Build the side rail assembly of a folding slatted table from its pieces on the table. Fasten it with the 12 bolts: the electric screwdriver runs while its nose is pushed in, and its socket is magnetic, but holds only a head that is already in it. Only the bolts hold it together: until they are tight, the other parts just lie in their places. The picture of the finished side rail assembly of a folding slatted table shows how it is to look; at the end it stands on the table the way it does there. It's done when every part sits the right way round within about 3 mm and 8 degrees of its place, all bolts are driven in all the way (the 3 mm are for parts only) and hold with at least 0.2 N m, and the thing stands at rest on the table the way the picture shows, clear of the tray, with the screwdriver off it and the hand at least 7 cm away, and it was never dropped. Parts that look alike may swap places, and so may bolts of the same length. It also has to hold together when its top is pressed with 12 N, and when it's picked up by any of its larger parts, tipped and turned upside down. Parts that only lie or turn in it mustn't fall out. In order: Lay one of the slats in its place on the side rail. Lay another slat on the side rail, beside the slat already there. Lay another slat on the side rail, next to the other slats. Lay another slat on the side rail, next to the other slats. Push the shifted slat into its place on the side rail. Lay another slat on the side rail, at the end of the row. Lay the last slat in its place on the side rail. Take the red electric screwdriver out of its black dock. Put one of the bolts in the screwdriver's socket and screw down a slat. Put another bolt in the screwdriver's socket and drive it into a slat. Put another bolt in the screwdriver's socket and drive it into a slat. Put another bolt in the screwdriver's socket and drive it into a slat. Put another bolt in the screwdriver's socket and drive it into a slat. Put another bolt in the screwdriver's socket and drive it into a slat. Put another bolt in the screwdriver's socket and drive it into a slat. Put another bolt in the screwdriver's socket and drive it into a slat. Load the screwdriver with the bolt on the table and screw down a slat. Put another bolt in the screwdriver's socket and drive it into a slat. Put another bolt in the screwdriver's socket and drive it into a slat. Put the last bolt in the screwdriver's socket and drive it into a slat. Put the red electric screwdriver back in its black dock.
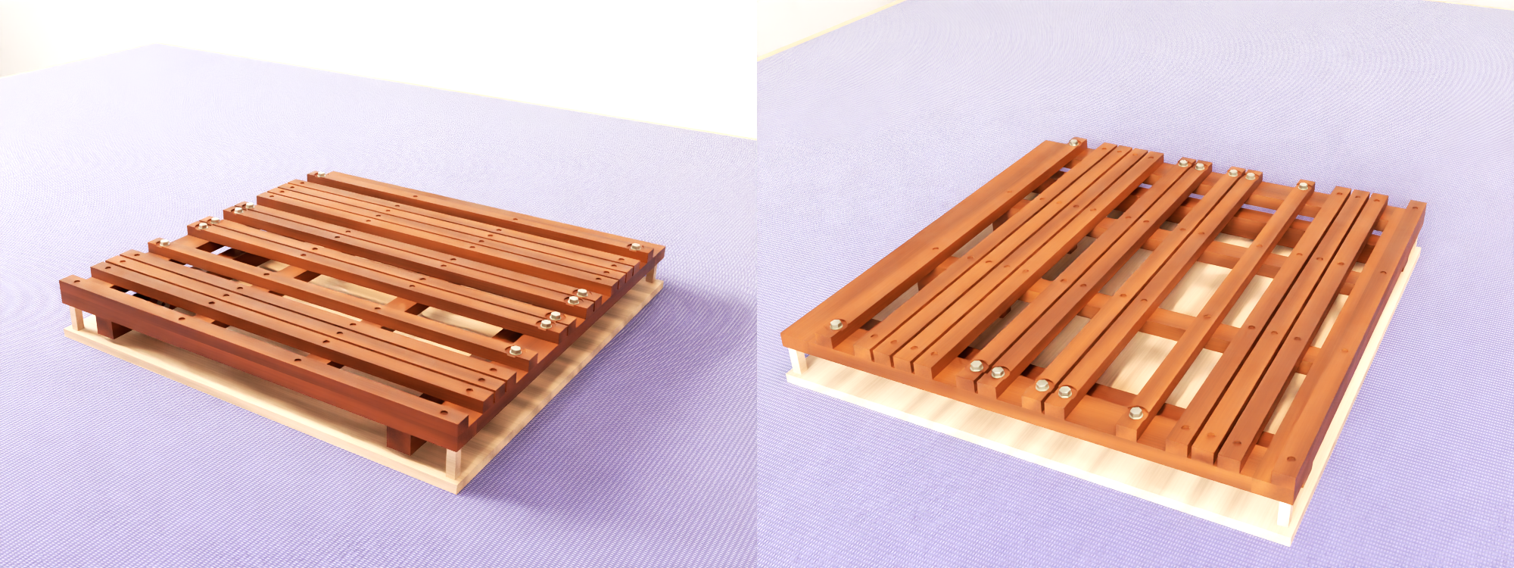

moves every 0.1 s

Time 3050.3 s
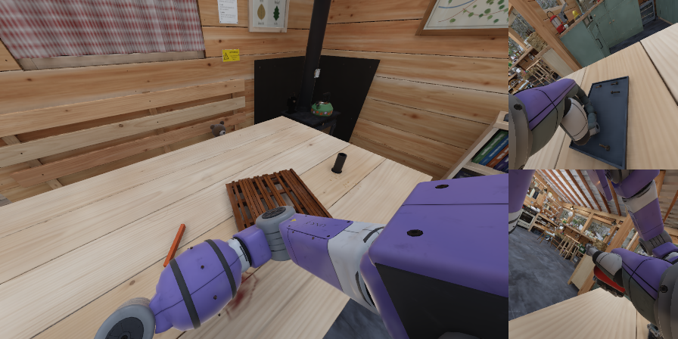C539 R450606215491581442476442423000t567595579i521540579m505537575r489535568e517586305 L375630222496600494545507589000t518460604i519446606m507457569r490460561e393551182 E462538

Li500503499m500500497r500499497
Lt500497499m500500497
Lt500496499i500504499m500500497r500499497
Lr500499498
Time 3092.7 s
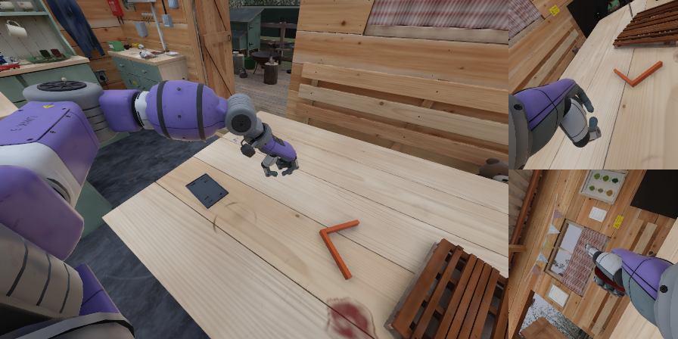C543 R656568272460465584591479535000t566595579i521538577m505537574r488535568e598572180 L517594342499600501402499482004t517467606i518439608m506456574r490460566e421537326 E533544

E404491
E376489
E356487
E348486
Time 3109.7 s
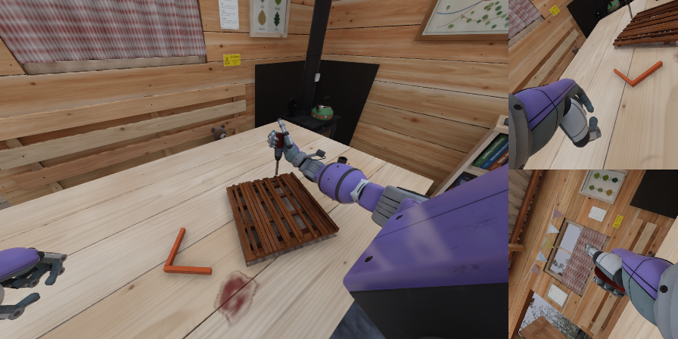C538 R512569393407465487494479598000t566595579i522538577m505537574r488535568e581573310 L404593281499600499488499401004t517467606i518439608m506456574r490460566e390536184 E462537

hold
hold
hold
hold
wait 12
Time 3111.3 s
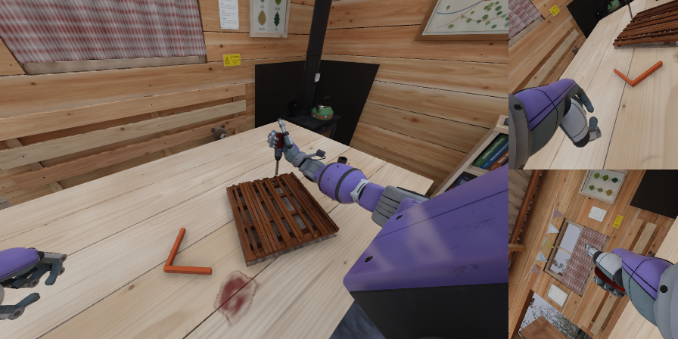C538 R512569393407465487494479598000t566595579i522538577m505537574r488535568e581573310 L404593281499600499488499401004t517467606i518439608m506456574r490460566e390536184 E462537

hold
hold
hold
hold
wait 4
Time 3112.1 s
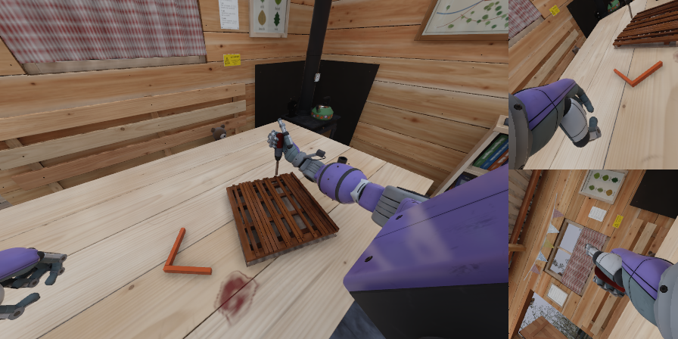C538 R512569393407465487494479598000t566595579i522538577m505537574r488535568e581573310 L404593281499600499488499401004t517467606i518439608m506456574r490460566e390536184 E462537

hold
R500500500
hold
R500500500
R500501500
R500502500
R500502500
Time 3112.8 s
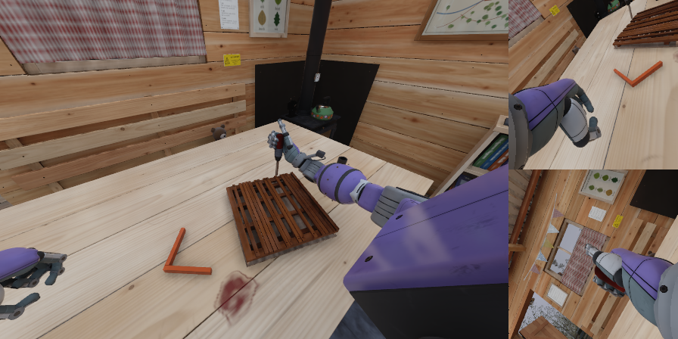C538 R512570393407465487494479598000t566595579i522538577m505537574r488535568e581573310 L404593281499600499488499401004t517467606i518439608m506456574r490460566e390536184 E462537

R500502501
R500503501
hold
R499501500
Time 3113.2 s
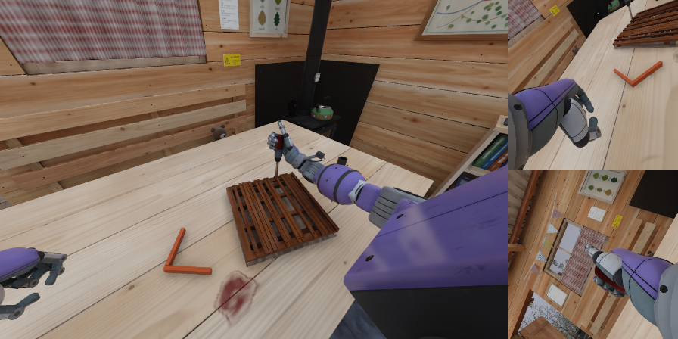C538 R512571393407465487494479598000t566595579i522538577m505537574r488535568e580573310 L404593281499600499488499401004t517467606i518439608m506456574r490460566e390536184 E462537

hold
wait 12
R500501500
R500503500
R500505500
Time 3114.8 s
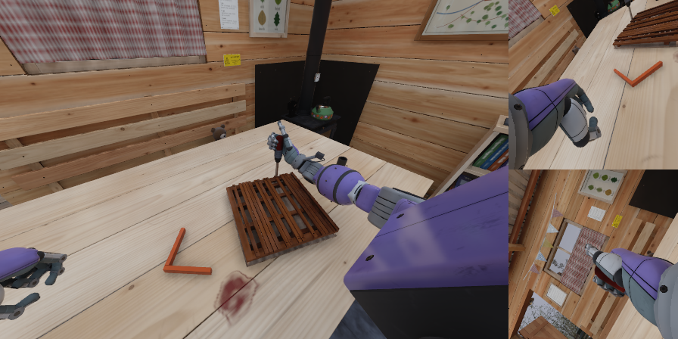C538 R512572394407465487494479598000t566595579i522538577m505537574r488535568e580574310 L404593281499600499488499401004t517467606i518439608m506456574r490460566e390536184 E462537

R500506500
R500507500
hold
R500505500
